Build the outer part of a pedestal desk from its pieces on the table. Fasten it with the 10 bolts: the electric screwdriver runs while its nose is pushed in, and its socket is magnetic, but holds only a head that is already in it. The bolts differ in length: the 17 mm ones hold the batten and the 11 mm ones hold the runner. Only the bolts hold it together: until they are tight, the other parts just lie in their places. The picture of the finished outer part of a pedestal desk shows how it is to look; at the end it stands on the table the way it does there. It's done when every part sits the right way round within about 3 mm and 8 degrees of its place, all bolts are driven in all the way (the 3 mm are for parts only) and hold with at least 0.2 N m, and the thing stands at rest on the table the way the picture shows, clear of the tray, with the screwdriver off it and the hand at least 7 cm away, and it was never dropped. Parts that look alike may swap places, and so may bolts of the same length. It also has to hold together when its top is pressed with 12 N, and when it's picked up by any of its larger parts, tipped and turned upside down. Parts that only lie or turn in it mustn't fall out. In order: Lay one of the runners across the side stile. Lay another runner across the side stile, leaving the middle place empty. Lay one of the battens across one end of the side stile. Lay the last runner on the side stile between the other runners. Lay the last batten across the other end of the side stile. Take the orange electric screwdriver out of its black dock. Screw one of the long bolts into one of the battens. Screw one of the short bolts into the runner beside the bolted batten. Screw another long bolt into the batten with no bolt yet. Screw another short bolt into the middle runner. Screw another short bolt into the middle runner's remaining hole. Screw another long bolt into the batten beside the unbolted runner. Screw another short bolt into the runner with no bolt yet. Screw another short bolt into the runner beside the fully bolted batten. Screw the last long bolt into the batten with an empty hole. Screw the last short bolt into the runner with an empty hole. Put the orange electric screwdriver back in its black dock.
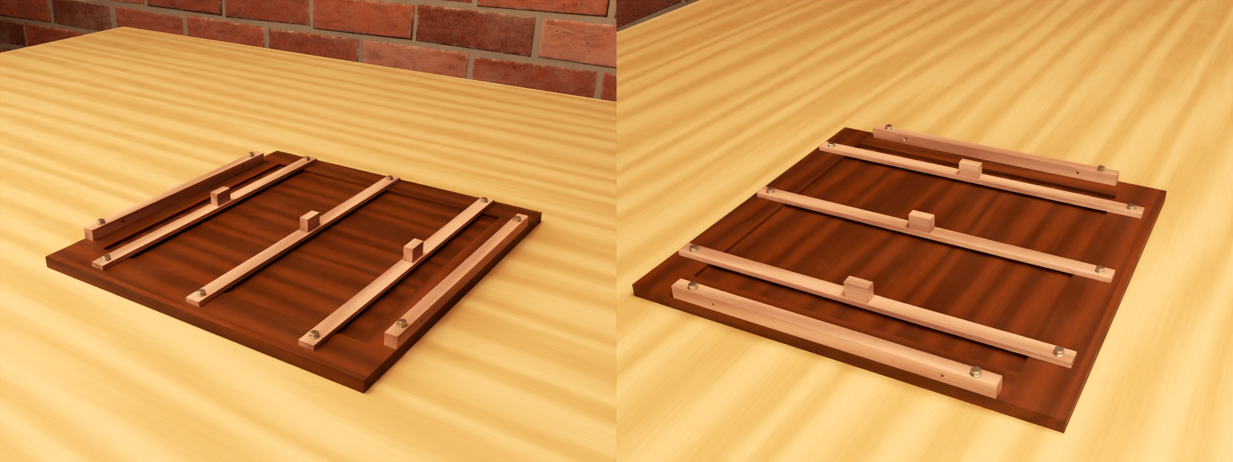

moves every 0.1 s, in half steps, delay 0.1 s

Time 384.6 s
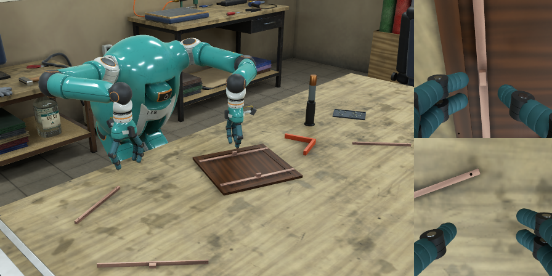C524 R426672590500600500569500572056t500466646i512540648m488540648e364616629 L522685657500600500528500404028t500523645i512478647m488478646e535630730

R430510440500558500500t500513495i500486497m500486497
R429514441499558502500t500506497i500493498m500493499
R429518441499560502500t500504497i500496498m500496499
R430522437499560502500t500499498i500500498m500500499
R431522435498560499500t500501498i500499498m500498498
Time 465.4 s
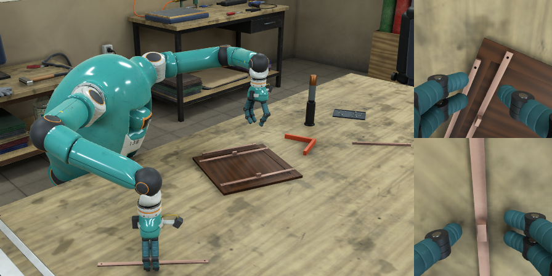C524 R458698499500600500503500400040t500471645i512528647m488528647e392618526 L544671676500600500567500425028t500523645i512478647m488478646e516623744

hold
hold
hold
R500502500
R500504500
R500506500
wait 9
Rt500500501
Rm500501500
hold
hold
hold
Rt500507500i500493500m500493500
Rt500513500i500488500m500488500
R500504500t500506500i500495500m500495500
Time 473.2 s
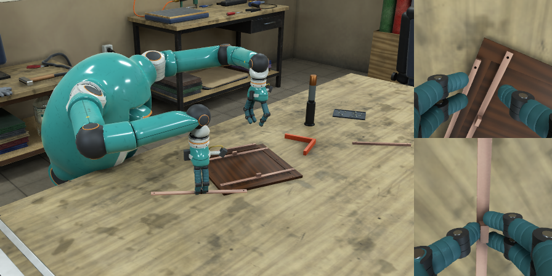C524 R490678560500600499520499402001t500491645i512508646m488509646e420625529 L544671676500600500567500425028t500523645i512478647m488478646e515622744

R550500588500494500500
R551500586500494500500
R552498585501494498500
R547504586500492500500
R545502584500492500500
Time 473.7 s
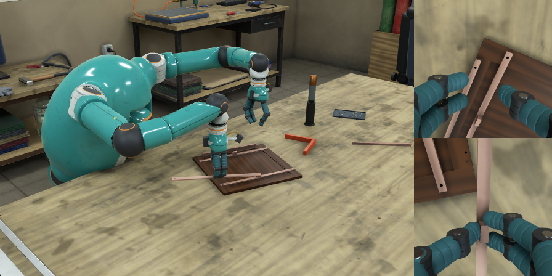C524 R504678584501600500525500403001t500491645i512508646m488509646e442629539 L544671676500600500567500425028t500523645i512478647m488478646e516623744

R547502586500494500500
R547504588501494498500
R546506590501492498500
R547508586500494500500
R546508583500494500500
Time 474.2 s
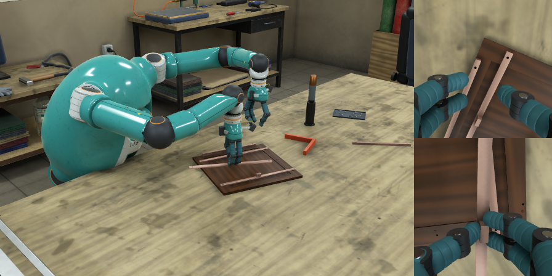C524 R517680608500600500532500405001t500491645i512508646m488509646e461631556 L544671676500600500567500425028t500523645i512478647m488478646e516623744

R543510581501494498500
R538510574500494497500
R533512571500494497500
R527518564
R524528549500496500500
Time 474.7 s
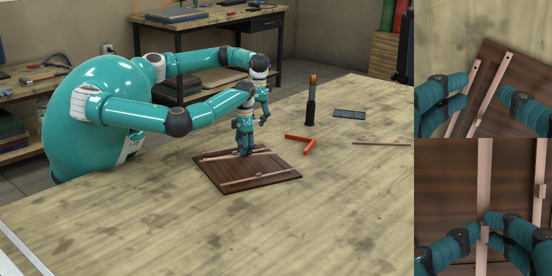C524 R528683629500600500537500407001t500491645i512508646m488509646e473632577 L544671676500600500567500425028t500523645i512478647m488478646e516623744

R517532532
R507528515
R500522503
hold
hold
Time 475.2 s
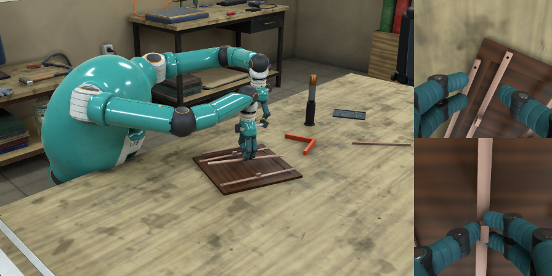C524 R531690635500600500538500408001t500491645i512508646m488509646e476635585 L544671676500600500567500425028t500523645i512478647m488478646e516623744

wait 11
Rm500486493
hold
hold
Rt500514494
hold
hold
hold
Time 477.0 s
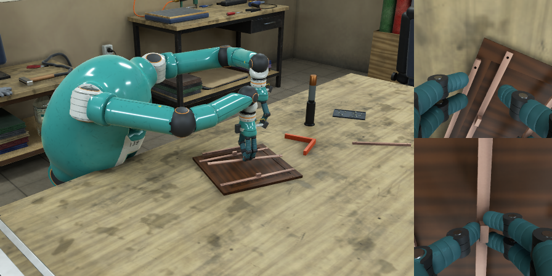C524 R531690635500600500538500408001t500490645i512508646m488509646e475635585 L544671676500600500567500425028t500523645i512478647m488478646e516623744

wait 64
R500502500498500499500
R500504500497498498500
R499508502494494495500
R497514500490492493500
R497516500487492491500
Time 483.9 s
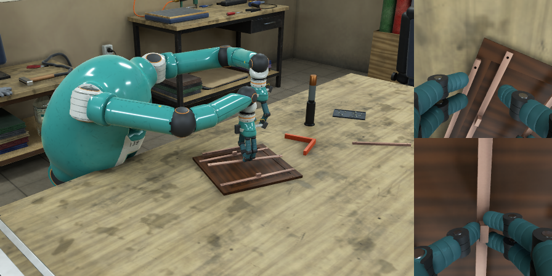C524 R531691635502600497540496408001t500490645i512508646m488509646e475635585 L544671676500600500567500425028t500523645i512478647m488478646e516623744

R497516500487492491500
R499514502490492493500
R499512502495496496500
R500510500497498498500
R500508500
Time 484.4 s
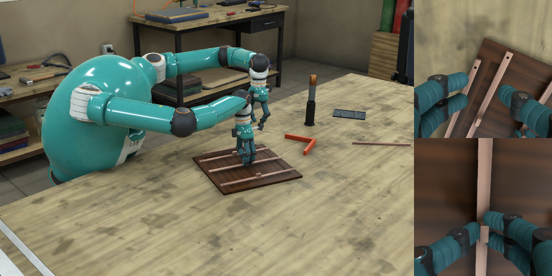C524 R531694635510599488545485412001t500490645i512508646m488509646e476636586 L544671676500600500567500425028t500523645i512478647m488478646e516623744

hold
R498504499
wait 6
R500504500
R501504498
R503504500
hold
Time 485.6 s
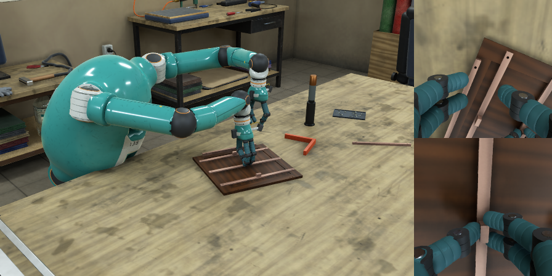C524 R531695635510599487546484412001t500491645i512508646m488509646e476636586 L544671676500600500567500425028t500523645i512478647m488478646e516623744

R500502503i500489495m500487494
R498502503t500509495i500489495
R496502502t500509496
R494502501i500488495
R494504501502500501500
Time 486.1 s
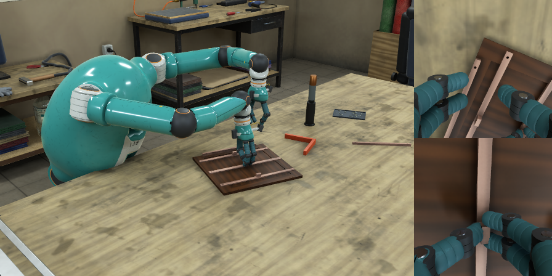C524 R531695634510599487545484412000t500495644i512507646m488507645e476636586 L544671676500600500567500425028t500523645i512478647m488478646e516623744

R496504499m500487494
R498504499
R499504502i500489495
hold
hold
hold
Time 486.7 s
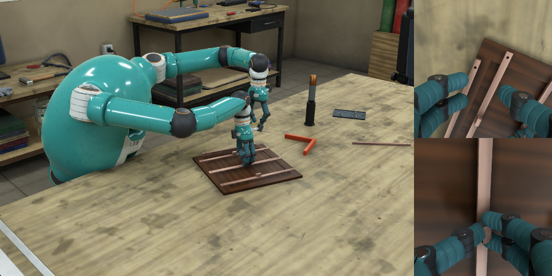C524 R531695634510599488545484412000t500496643i512507646m488507645e476636585 L544671676500600500567500425028t500523645i512478647m488478646e516623744

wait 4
Ri500488495e500484500
Rt500507497
hold
Ri500488494m500487494
hold
